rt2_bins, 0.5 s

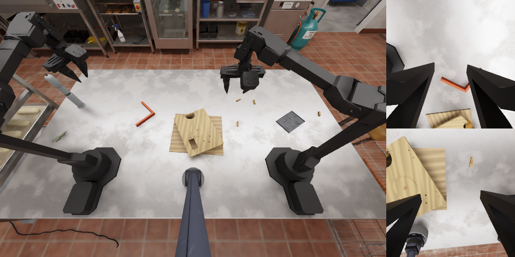R 311 -178 1022, -4 -4 -100, -3 -100 4, 66. L 384 486 1033, -2 -1 -100, 95 -32 -1, 36. Head 0 60. Camera -93 0 1412, 50 0 -87, 0 -100 0

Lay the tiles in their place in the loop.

0 128 128 128 128 128 128 0 110 190 96 128 128 198 114 128 128
